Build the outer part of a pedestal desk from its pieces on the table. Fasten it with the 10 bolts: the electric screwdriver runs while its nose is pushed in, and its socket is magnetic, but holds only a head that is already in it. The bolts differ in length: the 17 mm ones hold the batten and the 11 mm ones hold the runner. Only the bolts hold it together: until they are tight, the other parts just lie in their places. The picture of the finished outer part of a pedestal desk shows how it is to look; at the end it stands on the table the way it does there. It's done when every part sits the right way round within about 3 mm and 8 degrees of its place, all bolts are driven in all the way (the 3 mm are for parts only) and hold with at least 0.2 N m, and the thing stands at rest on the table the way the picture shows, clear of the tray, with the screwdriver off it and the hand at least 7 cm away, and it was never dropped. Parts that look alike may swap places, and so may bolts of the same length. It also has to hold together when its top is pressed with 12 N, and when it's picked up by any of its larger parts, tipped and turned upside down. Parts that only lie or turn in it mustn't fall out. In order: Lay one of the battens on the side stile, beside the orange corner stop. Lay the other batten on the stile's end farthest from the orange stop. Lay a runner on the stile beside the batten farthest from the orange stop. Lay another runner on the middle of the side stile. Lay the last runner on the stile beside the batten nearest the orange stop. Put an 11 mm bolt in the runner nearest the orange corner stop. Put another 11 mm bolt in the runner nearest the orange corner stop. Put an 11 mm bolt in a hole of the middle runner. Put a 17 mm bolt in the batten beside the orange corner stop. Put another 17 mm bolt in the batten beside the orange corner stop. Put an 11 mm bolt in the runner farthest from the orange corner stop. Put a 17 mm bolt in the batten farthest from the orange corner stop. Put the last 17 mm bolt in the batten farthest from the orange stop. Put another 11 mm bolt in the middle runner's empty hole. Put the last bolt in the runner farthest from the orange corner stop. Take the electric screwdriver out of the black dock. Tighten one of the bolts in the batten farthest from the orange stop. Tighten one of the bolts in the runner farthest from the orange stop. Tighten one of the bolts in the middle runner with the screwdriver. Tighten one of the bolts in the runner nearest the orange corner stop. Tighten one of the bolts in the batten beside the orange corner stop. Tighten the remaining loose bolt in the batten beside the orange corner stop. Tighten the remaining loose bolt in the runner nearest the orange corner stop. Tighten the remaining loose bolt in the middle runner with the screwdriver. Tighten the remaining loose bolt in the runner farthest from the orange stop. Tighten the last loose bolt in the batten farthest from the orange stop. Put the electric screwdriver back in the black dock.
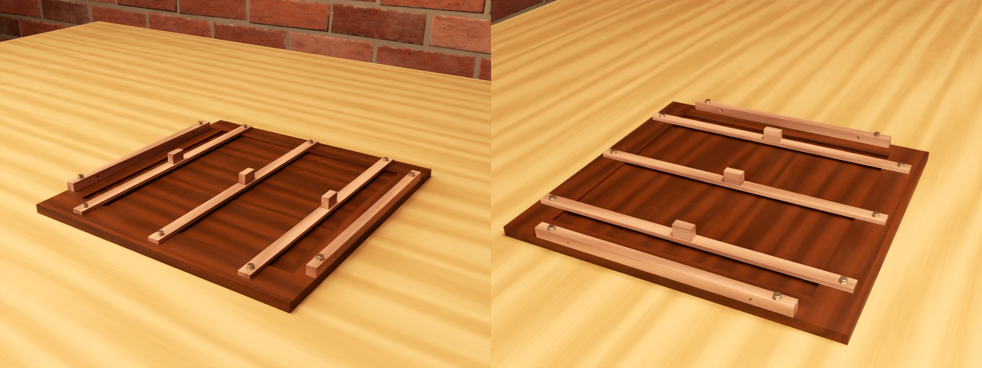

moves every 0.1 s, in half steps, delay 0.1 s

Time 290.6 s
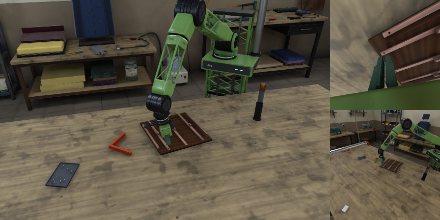C530 R500710523517598504482500598006e527562589

R499506498
R499508498
R497510500
R496510498
